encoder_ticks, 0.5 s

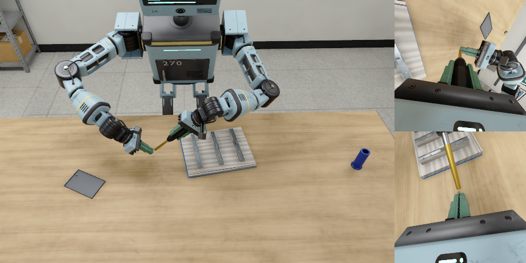R joints 111 49 -104 95 -55 44 -66, 522 -152 833, 0 68 -73, 100 -1 0, 2. L joints 95 24 -65 92 92 -67 59, 528 -33 939, -2 -70 -71, -1 -71 70, 29. Torso joints 393. Base. Camera 1385 19 1871, -68 3 -73, 4 100 0
3311,2611,864,3128,1418,2554,1302,2,3133,2317,1311,3098,3092,1287,2719,29,393,0,0,2048

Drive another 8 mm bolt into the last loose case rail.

3318,2604,864,3132,1414,2553,1317,0,3133,2318,1312,3099,3093,1287,2719,0,393,0,0,2048
